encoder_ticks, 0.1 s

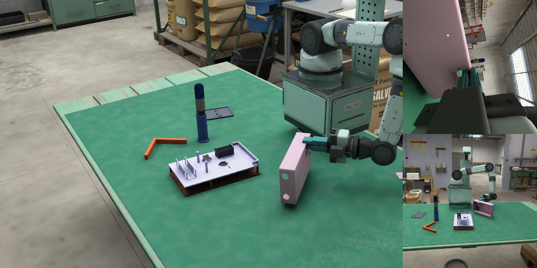R joints -89 72 -15 107 -43 80 78, 239 193 138, 62 -78 -3, 3 -2 100, 8. Camera 1068 1182 854, -38 -80 -46, -88 46 -8
1034,2870,1876,3264,1559,2954,2934,8

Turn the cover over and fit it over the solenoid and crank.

1089,2814,1868,3298,1557,2888,2920,0
